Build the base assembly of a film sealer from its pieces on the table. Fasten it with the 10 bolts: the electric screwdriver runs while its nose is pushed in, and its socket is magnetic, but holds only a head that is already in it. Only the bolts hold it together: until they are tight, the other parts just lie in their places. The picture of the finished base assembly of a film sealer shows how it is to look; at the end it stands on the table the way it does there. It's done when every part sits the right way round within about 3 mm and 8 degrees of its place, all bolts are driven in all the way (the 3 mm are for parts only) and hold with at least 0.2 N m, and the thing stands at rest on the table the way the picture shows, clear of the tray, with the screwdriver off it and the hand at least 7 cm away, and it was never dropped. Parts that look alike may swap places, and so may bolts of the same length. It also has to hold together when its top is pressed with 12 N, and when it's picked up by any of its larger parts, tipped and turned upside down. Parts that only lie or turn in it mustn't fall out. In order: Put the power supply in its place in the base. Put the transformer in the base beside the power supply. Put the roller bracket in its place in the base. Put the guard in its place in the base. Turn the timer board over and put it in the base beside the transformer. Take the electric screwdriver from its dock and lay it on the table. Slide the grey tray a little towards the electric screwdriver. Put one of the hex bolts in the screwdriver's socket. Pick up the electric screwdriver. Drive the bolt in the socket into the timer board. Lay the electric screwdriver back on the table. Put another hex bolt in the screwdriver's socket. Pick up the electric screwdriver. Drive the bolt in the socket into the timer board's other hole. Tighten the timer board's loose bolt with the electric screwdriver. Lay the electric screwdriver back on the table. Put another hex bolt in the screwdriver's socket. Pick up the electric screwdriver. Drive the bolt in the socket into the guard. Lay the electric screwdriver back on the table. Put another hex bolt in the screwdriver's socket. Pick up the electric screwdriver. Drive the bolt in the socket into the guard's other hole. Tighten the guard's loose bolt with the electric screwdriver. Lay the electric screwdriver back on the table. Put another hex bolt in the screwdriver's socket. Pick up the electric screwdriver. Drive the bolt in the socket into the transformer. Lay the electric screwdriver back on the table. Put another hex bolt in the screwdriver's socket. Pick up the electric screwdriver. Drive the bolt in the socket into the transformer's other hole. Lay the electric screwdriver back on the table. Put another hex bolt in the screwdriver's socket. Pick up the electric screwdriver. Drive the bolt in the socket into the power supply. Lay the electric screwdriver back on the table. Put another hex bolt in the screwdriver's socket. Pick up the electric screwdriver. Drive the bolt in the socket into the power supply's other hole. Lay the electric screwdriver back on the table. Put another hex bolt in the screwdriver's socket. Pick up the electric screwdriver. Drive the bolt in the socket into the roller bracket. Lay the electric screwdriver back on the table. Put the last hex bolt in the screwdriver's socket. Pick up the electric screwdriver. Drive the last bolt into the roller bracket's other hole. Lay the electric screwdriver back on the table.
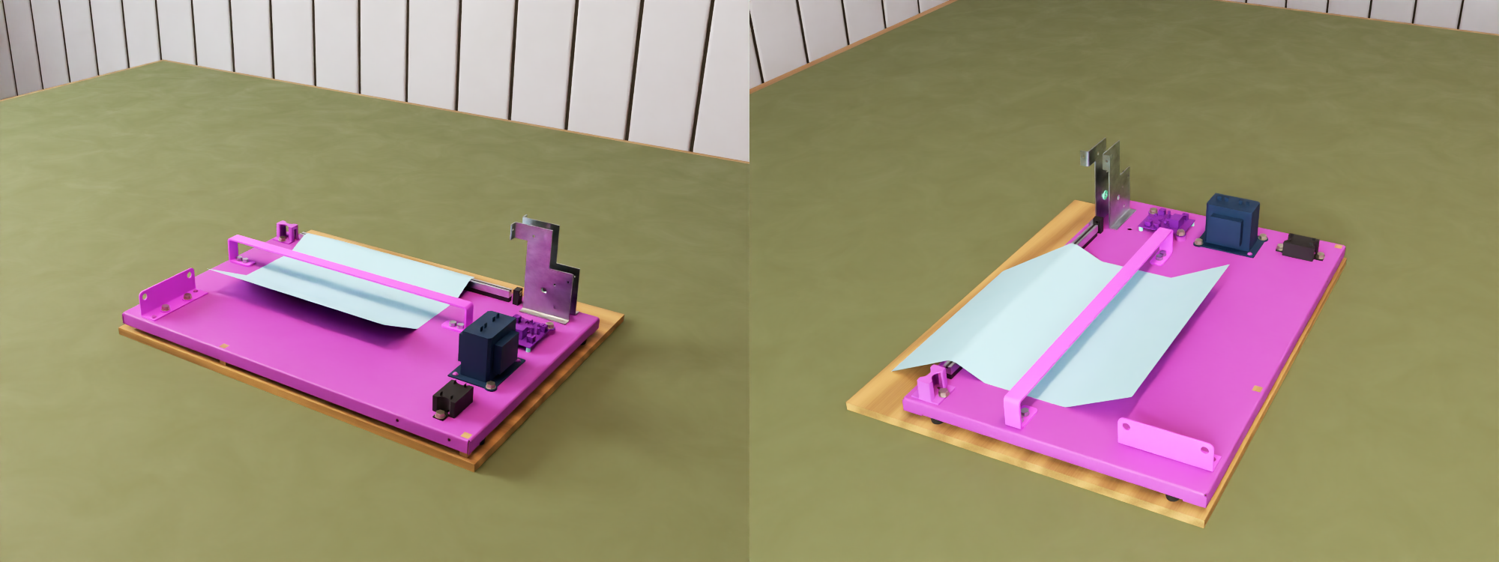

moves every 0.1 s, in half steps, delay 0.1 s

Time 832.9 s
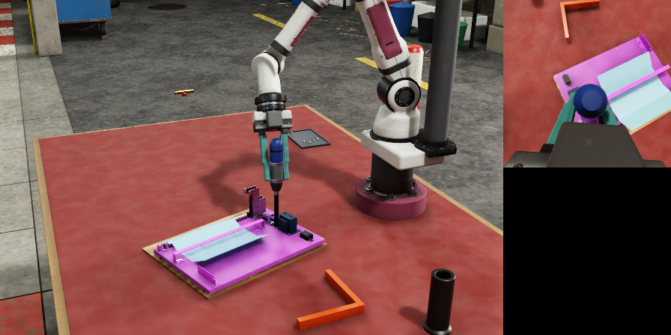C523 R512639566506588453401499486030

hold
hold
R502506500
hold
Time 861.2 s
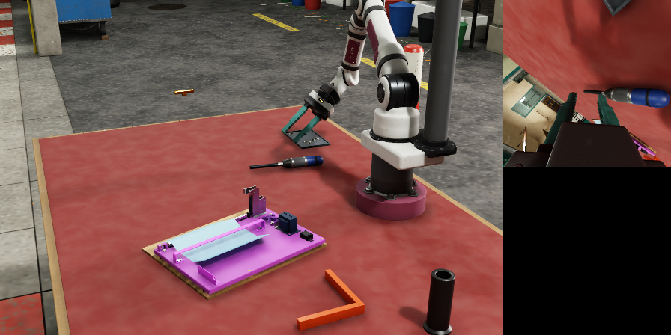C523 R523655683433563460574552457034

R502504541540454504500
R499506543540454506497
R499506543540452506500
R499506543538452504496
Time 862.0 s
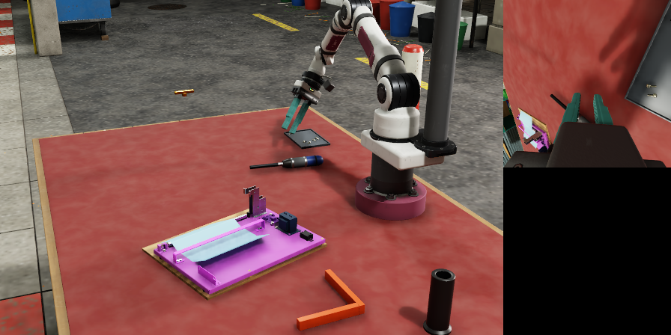C523 R525658702460584462567555550018

R507508544536450501500
R505508544537450499496
R503510546535448499500
R503512546533448497500
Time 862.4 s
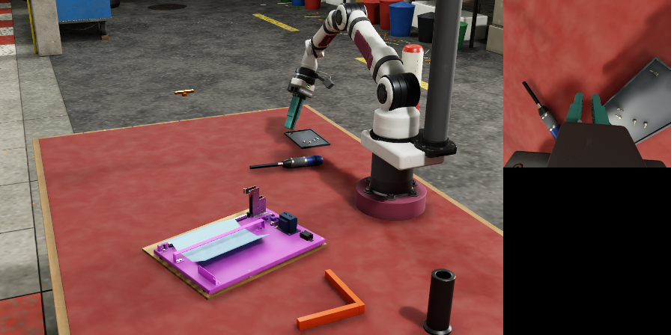C523 R526659711472591470545540580014

R505512546533448497500
R505512546533448497500
R507510546534448495500
R509510547532448492503
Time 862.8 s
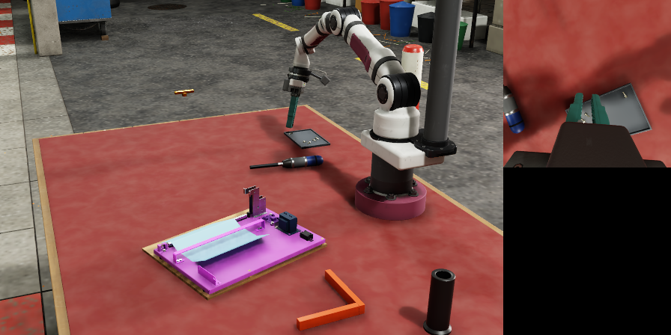C523 R527662722485598486506515599014

R509512547532448492500
R507514546530450492500
R506518540526456491496
R505520534524462491500
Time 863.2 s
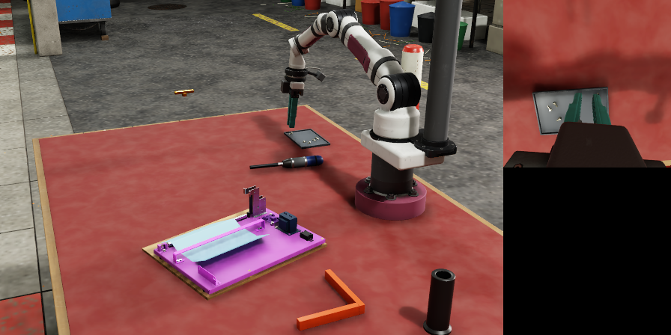C523 R529665731494600503471496596017

R503520525518472493500
R503518517513482497500
R502514509507492497500
R501508504504496499500
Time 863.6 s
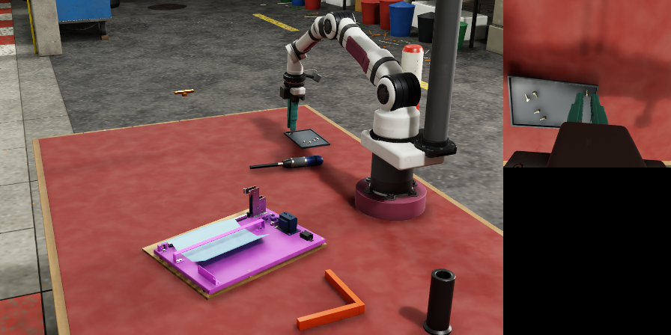C523 R529668734496599510460490591011

hold
hold
hold
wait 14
R500504498
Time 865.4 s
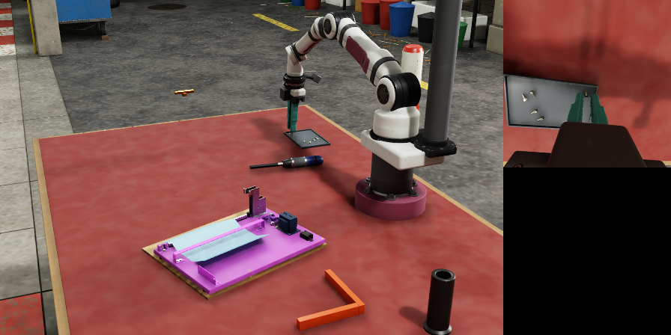C523 R529669734496599510460489591011

R500506498
R500510500
R500512500
R500512500
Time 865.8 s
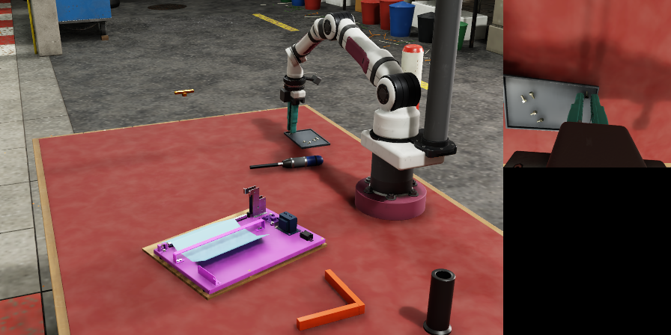C523 R529671734496599510460489591011

R500510500
R500506500
R500504500
hold
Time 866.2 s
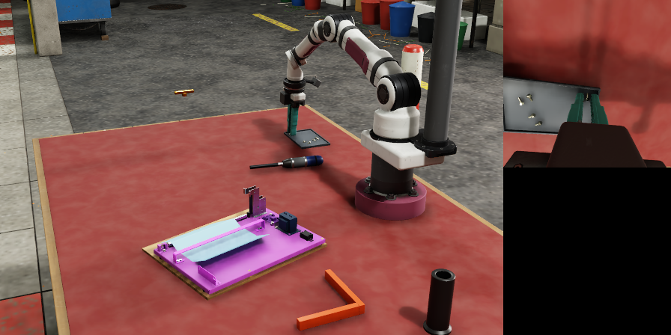C523 R529672734496599511460489591011

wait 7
R500502500498500500497
hold
hold
hold
